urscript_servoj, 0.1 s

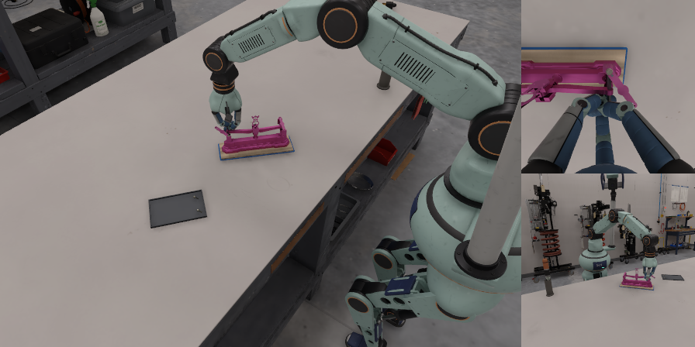R joints -10 53 62 -2 56 -5, 617 114 68, 1 -1 -100, 96 29 0, 11, tips 0 5 139, -19 -15 127, -4 -11 144. Torso joints 253. Base. Camera -14 779 836, 42 -55 -73, -80 -60 -1
servoj([-0.1770, 0.9263, 1.0804, -0.0411, 0.9723, -0.0921])
rq_move(235)
set_thumb([0.000, 0.005, 0.139])
set_index([-0.019, -0.015, 0.127])
set_middle([-0.004, -0.011, 0.144])
set_torso([0.253])
set_base([0.000, 0.000, 0.0000])

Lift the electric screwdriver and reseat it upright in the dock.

servoj([-0.1696, 0.9458, 1.0584, -0.0295, 0.9826, -0.1042])
rq_move(255)
set_thumb([0.000, -0.004, 0.146])
set_index([0.004, 0.002, 0.146])
set_middle([-0.003, 0.002, 0.146])
